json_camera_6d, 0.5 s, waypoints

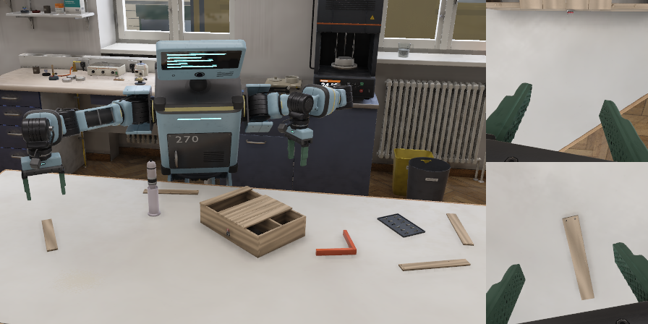R -615 97 1593, 0 93 37, -91 15 -39, 90. L 196 -11 1842, -1 93 36, -47 -32 82, 70. Base. Camera 1643, 1 -93 -37
{"right": {"position": [-0.615, 0.097, 1.593], "rotation": [0.418, 0.338, -0.843, -0.908, 0.151, -0.390], "gripper": 0.090}, "left": {"position": [0.196, -0.011, 1.842], "rotation": [-0.884, 0.157, -0.441, -0.468, -0.325, 0.822], "gripper": 0.070}, "base": [0.000, 0.000, 0.000]}

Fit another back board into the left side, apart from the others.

{"right": {"position": [-0.615, 0.097, 1.593], "rotation": [0.418, 0.336, -0.844, -0.908, 0.150, -0.391], "gripper": 0.090}, "left": {"position": [0.219, -0.029, 1.865], "rotation": [-0.896, 0.154, -0.417, -0.445, -0.335, 0.831], "gripper": 0.070}, "base": [0.000, 0.000, 0.000]}
